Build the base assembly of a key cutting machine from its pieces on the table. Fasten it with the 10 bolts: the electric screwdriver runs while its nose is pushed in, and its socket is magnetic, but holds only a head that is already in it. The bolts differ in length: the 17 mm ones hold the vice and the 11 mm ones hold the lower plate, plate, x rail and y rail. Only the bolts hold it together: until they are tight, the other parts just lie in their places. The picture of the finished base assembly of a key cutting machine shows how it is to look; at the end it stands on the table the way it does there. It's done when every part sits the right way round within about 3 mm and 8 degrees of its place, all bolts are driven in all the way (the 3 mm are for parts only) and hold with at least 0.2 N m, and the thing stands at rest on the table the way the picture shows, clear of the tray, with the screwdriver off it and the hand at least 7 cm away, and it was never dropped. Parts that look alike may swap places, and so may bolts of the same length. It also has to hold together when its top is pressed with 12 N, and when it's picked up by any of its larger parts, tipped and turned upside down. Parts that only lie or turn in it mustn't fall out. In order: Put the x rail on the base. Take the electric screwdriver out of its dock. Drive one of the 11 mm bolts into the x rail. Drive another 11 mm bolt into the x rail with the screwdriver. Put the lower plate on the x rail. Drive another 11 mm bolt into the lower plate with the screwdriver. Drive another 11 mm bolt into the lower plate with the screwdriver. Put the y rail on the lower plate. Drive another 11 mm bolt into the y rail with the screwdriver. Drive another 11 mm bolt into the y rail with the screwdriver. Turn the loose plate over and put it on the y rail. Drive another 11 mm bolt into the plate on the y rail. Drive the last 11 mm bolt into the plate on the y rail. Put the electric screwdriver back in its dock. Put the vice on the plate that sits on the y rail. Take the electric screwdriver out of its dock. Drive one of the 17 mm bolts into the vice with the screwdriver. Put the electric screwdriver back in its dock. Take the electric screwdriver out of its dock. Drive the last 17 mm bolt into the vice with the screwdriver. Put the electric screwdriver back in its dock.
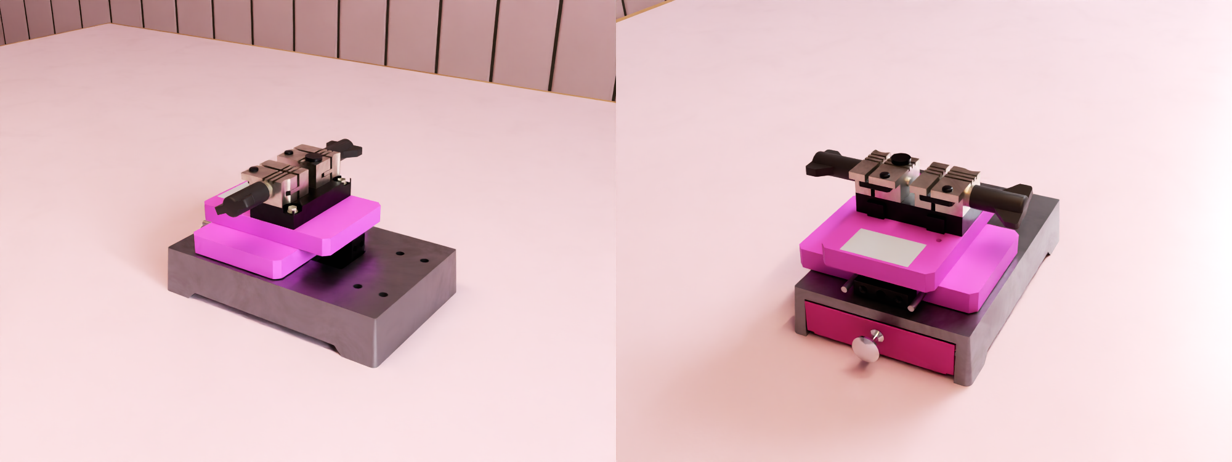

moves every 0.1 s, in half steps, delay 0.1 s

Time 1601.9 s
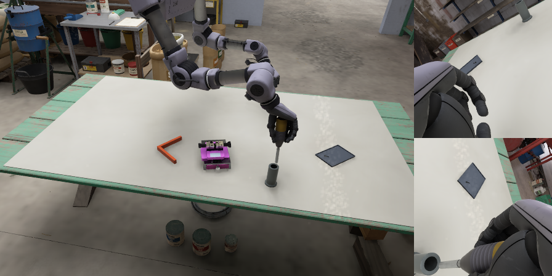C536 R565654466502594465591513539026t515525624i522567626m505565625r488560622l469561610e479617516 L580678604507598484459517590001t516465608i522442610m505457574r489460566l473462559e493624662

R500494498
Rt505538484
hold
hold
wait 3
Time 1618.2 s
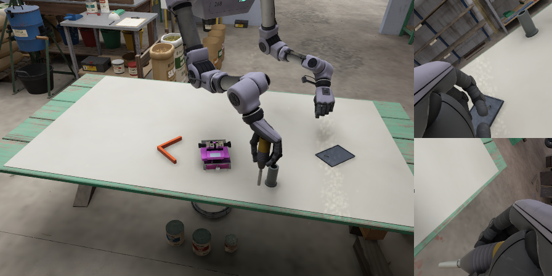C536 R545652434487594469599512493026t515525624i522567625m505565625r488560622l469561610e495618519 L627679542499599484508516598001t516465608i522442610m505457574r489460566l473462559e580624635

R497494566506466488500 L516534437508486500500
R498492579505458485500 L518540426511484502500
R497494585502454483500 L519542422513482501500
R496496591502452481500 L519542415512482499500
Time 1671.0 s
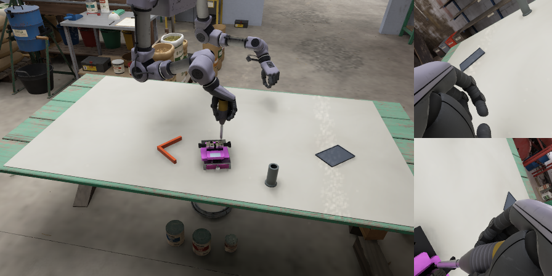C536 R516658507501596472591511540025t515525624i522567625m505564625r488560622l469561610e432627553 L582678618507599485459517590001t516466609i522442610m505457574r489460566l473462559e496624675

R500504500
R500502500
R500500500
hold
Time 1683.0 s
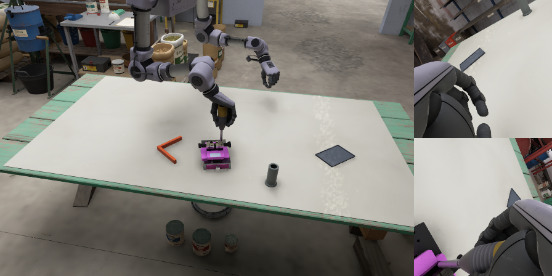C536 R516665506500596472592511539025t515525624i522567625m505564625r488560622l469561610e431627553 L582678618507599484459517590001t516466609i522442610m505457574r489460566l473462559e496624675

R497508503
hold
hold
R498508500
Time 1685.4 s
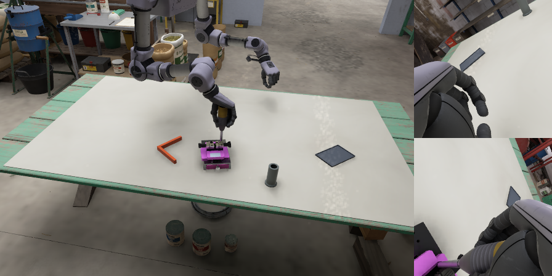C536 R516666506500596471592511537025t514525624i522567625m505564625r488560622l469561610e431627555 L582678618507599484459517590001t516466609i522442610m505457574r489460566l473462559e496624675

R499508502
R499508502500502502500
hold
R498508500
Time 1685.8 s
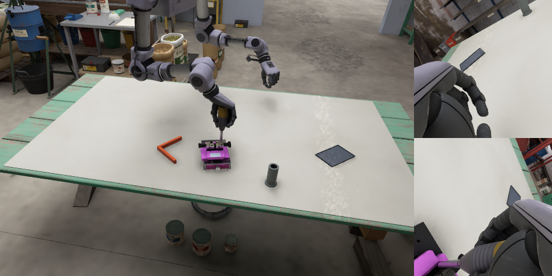C536 R517666506499596471593511536025t514525624i522567625m505564625r488560622l469561610e431627555 L582678618507599484459517590001t516466609i522442610m505457574r489460566l473462559e496624675

hold
hold
R497508503
hold
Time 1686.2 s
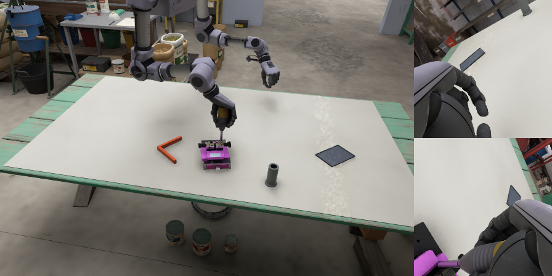C536 R517666506499596471593511536025t514525624i522567625m505564625r488560622l469561610e431627555 L582678618507599484459517590001t516466609i522442610m505457574r489460566l473462559e496624675

R498508500500502500500
R498508500
Rt507538484m499490496
R499508502m499490496
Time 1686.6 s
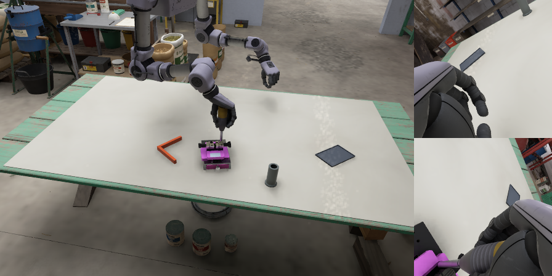C536 R516666506500596471593511535025t514525624i522567625m505564625r488560622l469561610e431627555 L582678618507599484459517590001t516466609i522442610m505457574r489460566l473462559e496624675

Rm499490496
hold
R498508500
R498508500502502501500
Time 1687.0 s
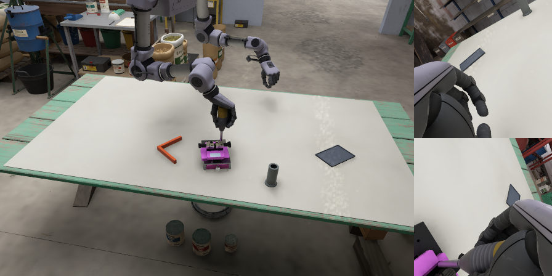C536 R516666506499596471593511535025t515525624i522567625m505564625r488560622l469561610e431627556 L582678618507599484459517590001t516466609i522442610m505457574r489460566l473462559e496624675

R499508502
hold
hold
hold
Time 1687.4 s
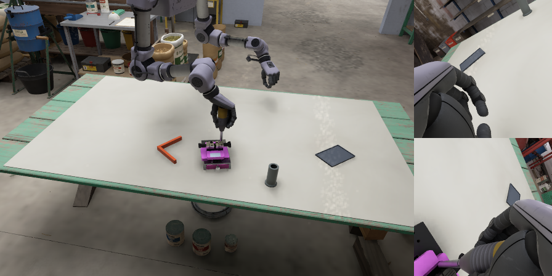C536 R516666506499596471593511534025t515525624i522567625m505564625r488560622l469561610e431627556 L582678618507599484459517590001t516466609i522442610m505457574r489460566l473462559e496624675

hold
hold
hold
R496508501
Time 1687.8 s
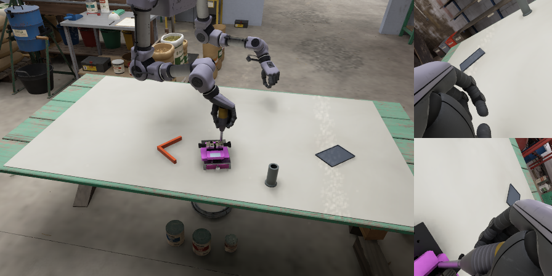C536 R517667507499596472593511535025t510525624i522566625m505565625r488560622l469561610e431627556 L582678618507599484459517590001t516466609i522442610m505457574r489460566l473462559e496624675

R500498500500500500500t511538484m499489496
Rt508538484
hold
Rm499491497
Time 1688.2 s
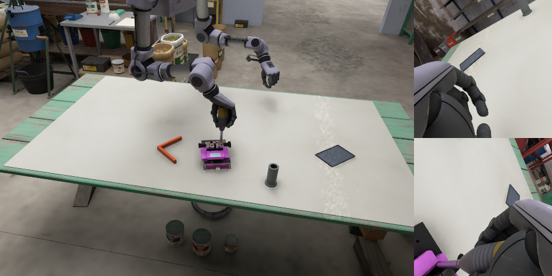C536 R517666506499596471593511535025t514525624i522566625m505564625r488560622l469561610e431627555 L582678618507599484459517590001t516466609i522442610m505457574r489460566l473462559e496624675

Rm499491497
hold
Rm499491496
R499502502500498500500m499491496
R499498502500494500500m499491496
R498496500502494500500
R500494500502494500500
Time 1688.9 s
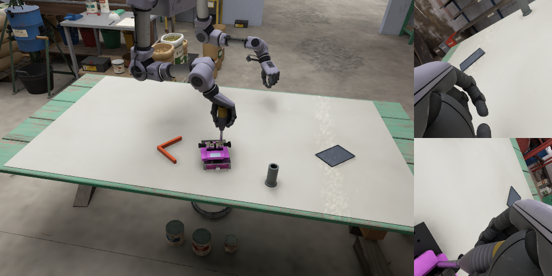C536 R516666507500596471592511537025t515525624i522567625m505564625r488560622l469561610e431627555 L582678618507599485459517590001t516466609i522442610m505457574r489460566l473462559e496624675

R500490500500494500500
R500488502500496500500
R500490502502502501500
R502492500502508500500
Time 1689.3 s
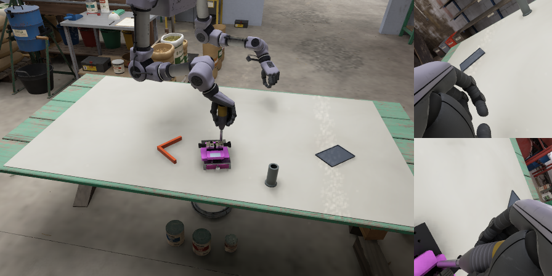C536 R516664507501596471591511540025t516525624i522567625m505564625r488560622l469561610e430627553 L582678618507599485459517590001t516466609i522442610m505457574r489460566l473462559e496624675

R502492500500504500500t505538484
R500494500500494500500
R500494500500496500500
R500494498500506500500
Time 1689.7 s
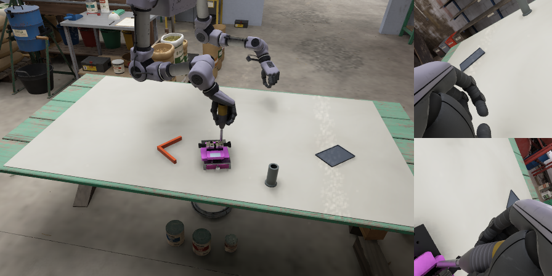C536 R516663507501596472591511540025t516525624i522567625m505564625r488560622l469561610e431627553 L582678618507599485459517590001t516466609i522442610m505457574r489460566l473462559e496624675

R500496500500506500500
R498496500500498500500
R498490499
R500482500500498500500t504538484
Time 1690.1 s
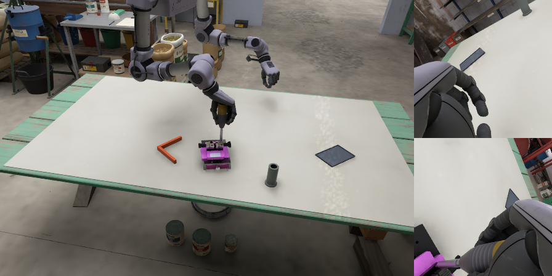C536 R516662506501596472592511539025t516525624i522567625m505564625r488560622l469561610e431627554 L582678618507599485459517590001t516466609i522442610m505457574r489460566l473462559e496624675

R502470501500498500500
R502462501
R500464500
R500472500
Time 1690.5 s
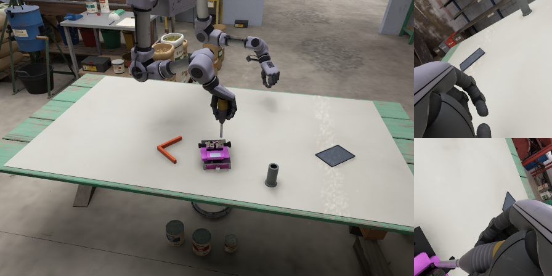C536 R516656507501596471591511540025t515525624i522567625m505564625r488560622l469561610e432627553 L582678618507599484459517590001t516466609i522442610m505457574r489460566l473462559e496624675

R500482500500500502500
hold
hold
hold
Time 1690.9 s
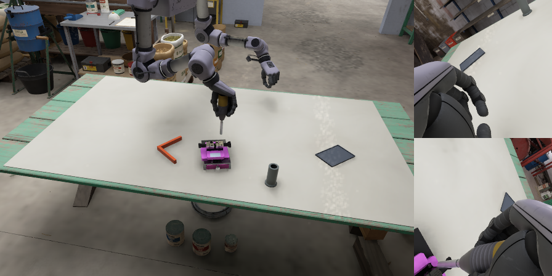C536 R516653507500596472591512540025t515525624i522567625m505564625r488560622l469561610e434627552 L582678618507599485459517590001t516466609i522442610m505457574r489460566l473462559e496624675

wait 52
Rm499491497
Rm499491497
hold
hold
Rm499491496
Rm499491496
Rm499491496
hold
hold
hold
hold
hold
hold
hold
hold
hold
hold
hold
hold
hold
hold
hold
hold
hold
R504498499
R512498491
R524498480
R541496464
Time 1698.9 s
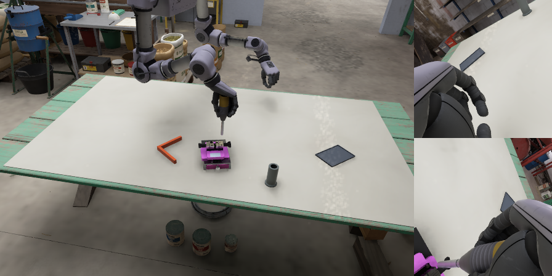C536 R518654506500596472591512540025t515525624i522567625m505564625r488560622l469561610e435628552 L582678618507599485459517590001t516466609i522442610m505457574r489460566l473462559e496624675

R553496453
R567498441
R572500438498500499500
R572498440
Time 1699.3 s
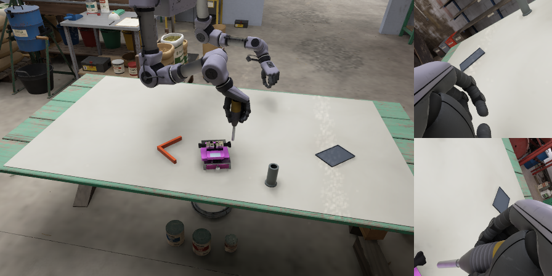C536 R530654495500596472591512540025t515525624i522567625m505564625r488560622l469561610e444628540 L582678618507599485459517590001t516466609i522442610m505457574r489460566l473462559e496624675

R571496443
R574494440
R574496440
R576500439
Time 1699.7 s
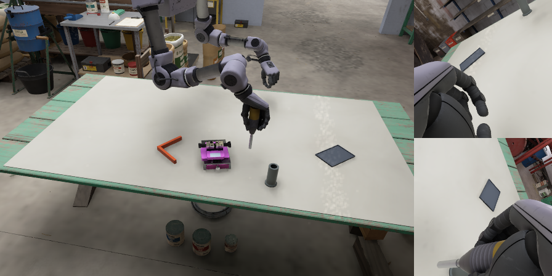C536 R546654482500596471591512540025t515525624i522567625m505564625r488560622l469561610e459625529 L582678618507599485459517590001t516466609i522442610m505457574r489460566l473462559e496624675

R573500442
R567496445
R553494455
R539496466
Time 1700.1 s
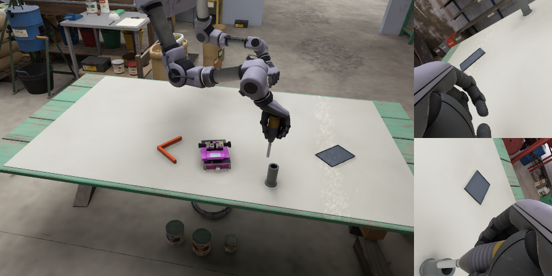C536 R561654470500596471591512540025t515525624i522567625m505564625r488560622l469561610e475617519 L582678618507599485459517590001t516466609i522442610m505457574r489460566l473462559e496624675

R522498480
R508498492
hold
hold
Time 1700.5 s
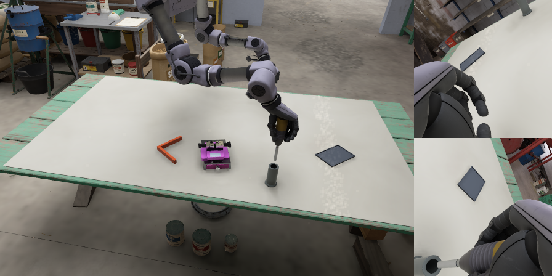C536 R565653466500596471591512540025t515525624i522567625m505564625r488560622l469561610e481613516 L582678618507599485459517590001t516466609i522442610m505457574r489460566l473462559e496624675

hold
hold
hold
hold
hold
hold
hold
hold
hold
R502498500
hold
hold
Rm499491497
Rm499491497
hold
hold
Rm499491496
Rm499491496
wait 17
R500500500
R500504498
R501514498
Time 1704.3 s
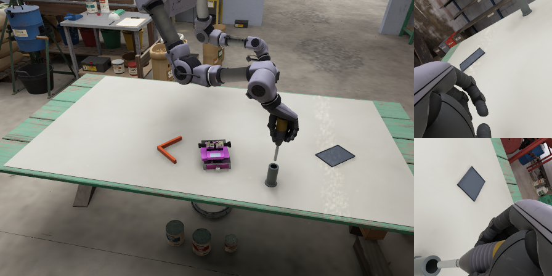C536 R565654466501596471591512540025t515525624i522567625m505564625r488560622l469561610e481613516 L582678618507599485459517590001t516466609i522442610m505457574r489460566l473462559e496624675

R502522500
R500530500
R500540500498500500500
R500544500
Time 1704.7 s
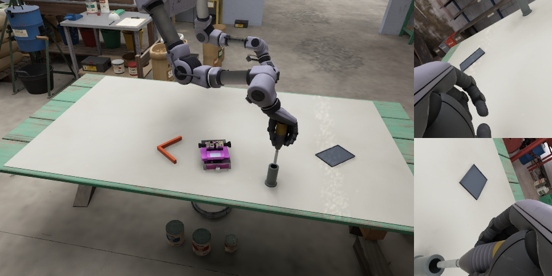C536 R565659466500596471591512540025t515525624i522567625m505564625r488560622l469561610e481613516 L582678618507599485459517590001t516466609i522442610m505457574r489460566l473462559e496624675

R502546500
R502546500
R502546500
R500544500
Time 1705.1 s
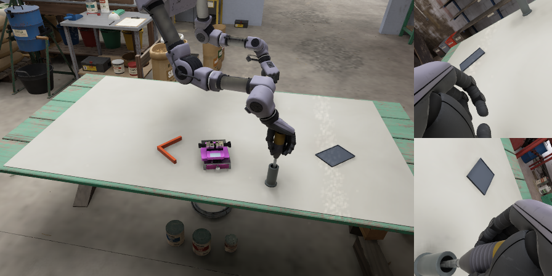C536 R565669465500595470591512539025t515525624i522567625m505564625r488560622l469561610e482613517 L582678618507599485459517590001t516466609i522442610m505457574r489460566l473462559e496624675

R500538500
R502528500m499491497
R502518500m499491497
R500508498
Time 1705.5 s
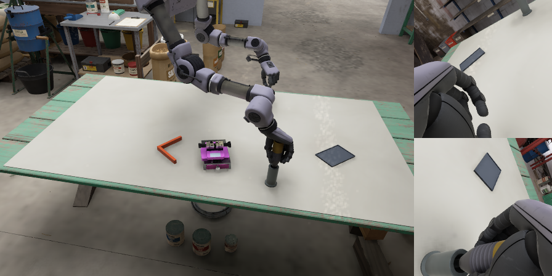C536 R565678465500595470591512539025t515525624i522567625m505564625r488560622l469561610e484612517 L582678618507599485459517590001t516466609i522442610m505457574r489460566l473462559e496624675

hold
Rm499491496
Rm499491496
Rm499491496
hold
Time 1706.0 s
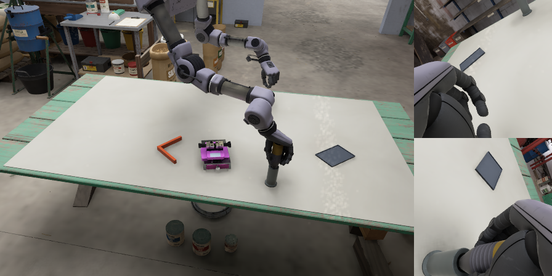C536 R565679465500595470591512539025t515525624i522567625m505564625r488560622l469561610e484612517 L582678618507599485459517590001t516466609i522442610m505457574r489460566l473462559e496624675

hold
R502498500
R502500500
R500504500
R500508500
R498508500
R500506500m499491497
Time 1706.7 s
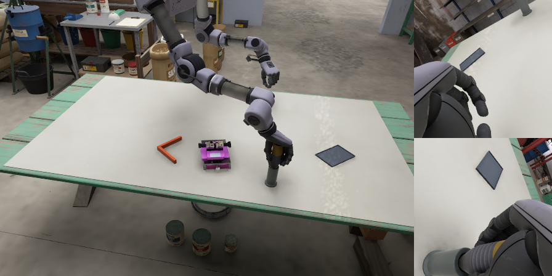C536 R565681465500595470591512539025t515525624i522567625m505564625r488560622l469561610e484611517 L582678618507599485459517590001t516466609i522442610m505457574r489460566l473462559e496624675

R500506500m499491497
R500498500m499491497
Rm499491497
Rm499491496
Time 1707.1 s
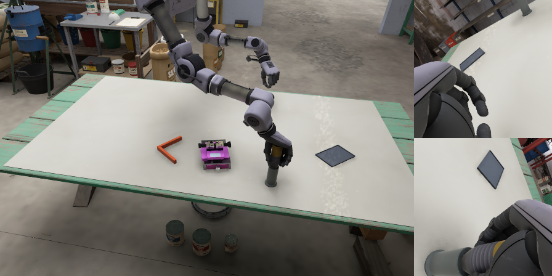C536 R565681465500595470591512539025t515525624i522567625m505564625r488560622l469561610e484612517 L582678618507599485459517590001t516466609i522442610m505457574r489460566l473462559e496624675

R502498500m499491496
Rm499491496
hold
Rm499491497
Rm499491497
R502500500t504531489i499480493m499493497
Rt501512497i500492498m500497499
Rt500499500i500501500m500501500
Rr500501500l500501500
Ri500501500m500501500r500502500l500502500
Rt500501500i500501500m500501500
Rt500499500i500502500m500503500r500503500l499503500
Rt500496500i501506500m500507500r499508500l499507500
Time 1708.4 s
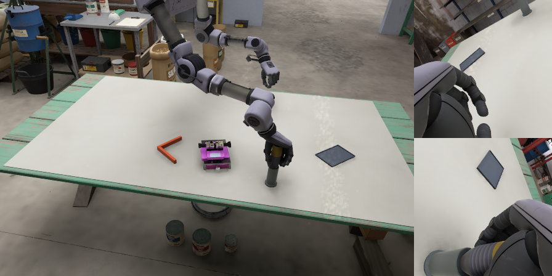C536 R565681465500595470591512539030t515522624i522569625m505565625r488562622l469562610e484611517 L582678618507599485459517590001t516466609i522442610m505457574r489460566l473462559e496624675

Rt500493500i501509500m500510500r499514500l498509500
Rt500491500i501511500m500512500r499514500l497515500
Rt500491500i501511500m500512500r499512500l497513500
Rt500491500i501511500m500511500r499512500l497514499
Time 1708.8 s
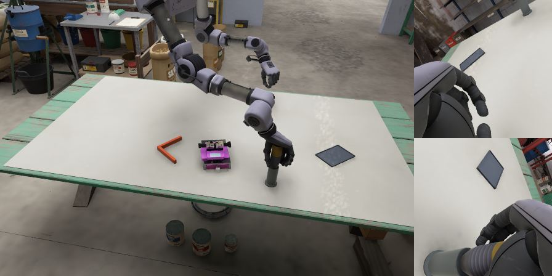C536 R565681465500595470591512539046t515515624i523578625m505575625r487575622l467573610e484611517 L582678618507599485459517590001t516466609i522442610m505457574r489460566l473462559e496624675

Rm500508500r499510500l499506500
Ri500503500
Rr500502500l500501500
Ri500499500l499503500
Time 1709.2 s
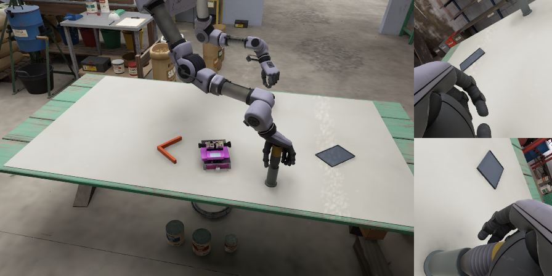C536 R565681465500595470591512539066t515507624i524588625m505587625r486587622l464585610e484611517 L582678618507599484459517590001t516466609i522442610m505457574r489460566l473462559e496624675

hold
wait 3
R498498500
R498492500
R498486500
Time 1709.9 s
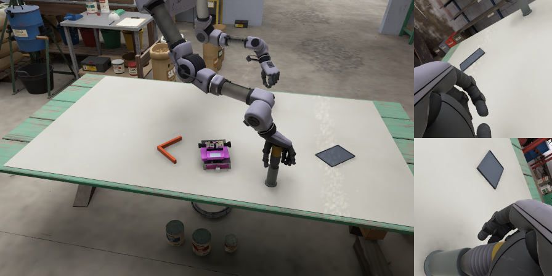C536 R565681465500595470591512539066t515506624i524587625m505587625r486587622l463588609e484612517 L582678618507599484459517590001t516466609i522442610m505457574r489460566l473462559e496624675

R500474500
R500460500
R500446500
R500436500
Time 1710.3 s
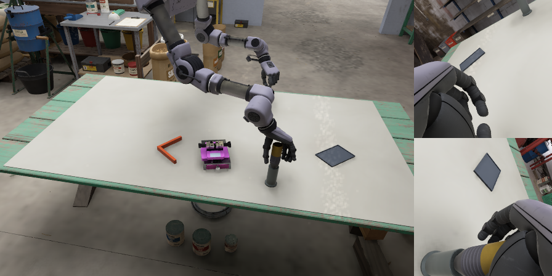C536 R565676465500595470591512539066t515506624i524587625m505587625r486587622l463588609e482613517 L582678618507599484459517590001t516466609i522442610m505457574r489460566l473462559e496624675

R502430501
R502426500
R502430500
R500444498
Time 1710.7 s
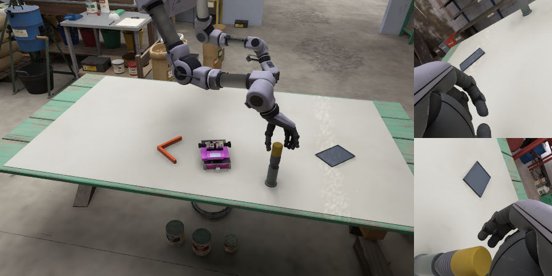C536 R565661466501595470591512539066t515506624i524587625m505587625r486587622l463588609e481613517 L582678618507599484459517590001t516466609i522442610m505457574r489460566l473462559e496624675

R500460500
R500472500
R502486500
R500496500
